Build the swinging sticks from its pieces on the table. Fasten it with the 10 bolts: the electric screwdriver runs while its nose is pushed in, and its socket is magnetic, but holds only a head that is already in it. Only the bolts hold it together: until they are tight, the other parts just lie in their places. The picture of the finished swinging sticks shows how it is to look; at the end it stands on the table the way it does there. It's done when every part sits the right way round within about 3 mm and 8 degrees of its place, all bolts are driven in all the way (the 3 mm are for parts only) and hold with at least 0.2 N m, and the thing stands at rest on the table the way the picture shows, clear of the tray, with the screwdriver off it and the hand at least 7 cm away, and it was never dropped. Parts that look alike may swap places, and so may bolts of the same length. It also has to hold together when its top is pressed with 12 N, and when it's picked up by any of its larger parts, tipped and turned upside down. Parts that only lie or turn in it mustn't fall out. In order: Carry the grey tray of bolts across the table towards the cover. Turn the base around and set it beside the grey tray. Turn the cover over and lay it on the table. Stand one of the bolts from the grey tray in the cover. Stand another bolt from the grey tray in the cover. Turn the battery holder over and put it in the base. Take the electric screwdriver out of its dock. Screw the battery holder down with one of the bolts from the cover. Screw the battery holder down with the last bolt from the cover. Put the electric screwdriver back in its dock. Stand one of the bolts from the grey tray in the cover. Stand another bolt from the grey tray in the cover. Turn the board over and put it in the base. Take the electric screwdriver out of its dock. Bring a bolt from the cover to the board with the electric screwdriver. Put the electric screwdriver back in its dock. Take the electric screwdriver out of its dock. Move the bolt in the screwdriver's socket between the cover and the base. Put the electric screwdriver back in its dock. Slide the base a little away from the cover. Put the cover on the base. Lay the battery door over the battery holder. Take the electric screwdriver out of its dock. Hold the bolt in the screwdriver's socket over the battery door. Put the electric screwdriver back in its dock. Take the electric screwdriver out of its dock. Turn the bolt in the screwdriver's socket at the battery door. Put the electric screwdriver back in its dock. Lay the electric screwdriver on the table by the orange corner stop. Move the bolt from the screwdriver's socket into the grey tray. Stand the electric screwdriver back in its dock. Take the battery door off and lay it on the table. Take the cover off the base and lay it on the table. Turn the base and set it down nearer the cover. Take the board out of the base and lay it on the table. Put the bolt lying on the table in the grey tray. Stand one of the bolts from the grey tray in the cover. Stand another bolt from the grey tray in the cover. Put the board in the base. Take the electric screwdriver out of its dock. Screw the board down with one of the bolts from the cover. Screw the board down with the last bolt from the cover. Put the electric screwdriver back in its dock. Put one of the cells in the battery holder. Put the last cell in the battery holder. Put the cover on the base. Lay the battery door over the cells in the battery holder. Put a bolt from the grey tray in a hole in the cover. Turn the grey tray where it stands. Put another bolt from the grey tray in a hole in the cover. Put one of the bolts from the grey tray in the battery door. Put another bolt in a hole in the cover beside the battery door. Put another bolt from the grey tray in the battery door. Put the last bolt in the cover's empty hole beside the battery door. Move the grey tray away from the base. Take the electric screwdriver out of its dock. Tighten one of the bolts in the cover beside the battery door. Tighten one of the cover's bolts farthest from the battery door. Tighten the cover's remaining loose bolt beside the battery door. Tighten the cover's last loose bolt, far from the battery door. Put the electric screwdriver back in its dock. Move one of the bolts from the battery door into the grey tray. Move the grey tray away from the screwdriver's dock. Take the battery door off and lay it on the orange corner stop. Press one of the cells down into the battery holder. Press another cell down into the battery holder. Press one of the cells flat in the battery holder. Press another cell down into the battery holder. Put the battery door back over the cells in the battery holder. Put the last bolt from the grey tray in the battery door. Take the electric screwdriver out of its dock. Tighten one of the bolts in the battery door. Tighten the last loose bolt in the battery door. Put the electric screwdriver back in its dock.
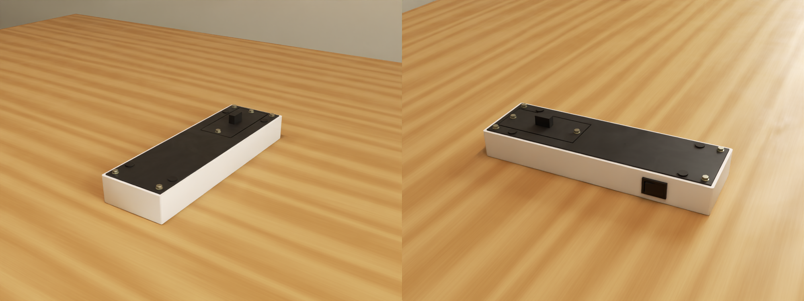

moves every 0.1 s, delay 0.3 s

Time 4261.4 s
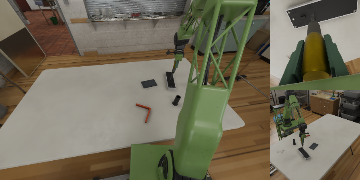C548 R590636444514599500509498600034e567494361 E502548

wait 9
R502501500
R506504499
R507507499
R503506499
R500504500
hold
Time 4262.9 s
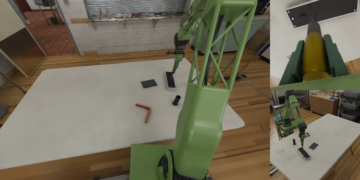C548 R591637444514599500509498600034e568494361 E502548

R499500501
hold
hold
hold
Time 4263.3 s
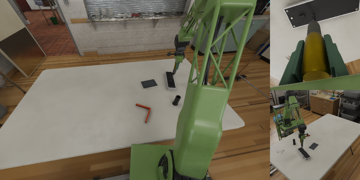C548 R592639443514599500509498600034e568495363 E502548

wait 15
R500501500
R500503500
R500503500
R500503500
R500502500
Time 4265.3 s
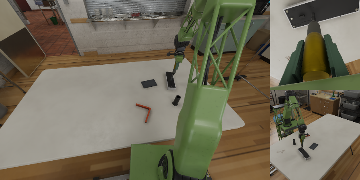C548 R592640444514599500509498600034e568495363 E502548

R500502500
R500502500
R500504500
R500504501
